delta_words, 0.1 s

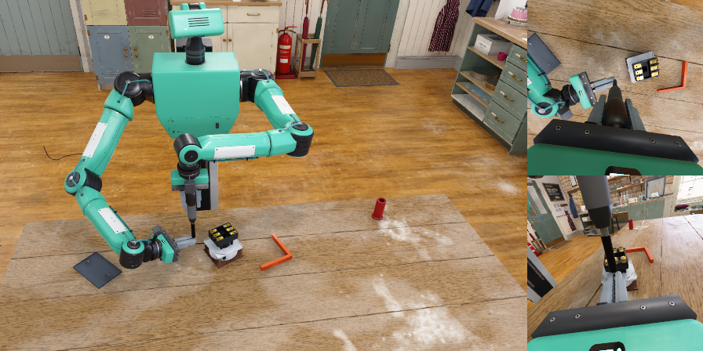R -194 1035 1043, 79 24 56, 58 0 -81, 3. L -186 874 1048, 0 100 1, 99 0 17, 34. Base. Camera 1166, 3 58 81, 100 -5 0

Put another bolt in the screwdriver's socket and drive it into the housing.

R left 1 up 2 tipaway 3 tipright 3 close 2 L down 3 tipaway 0 close 9 B500500500
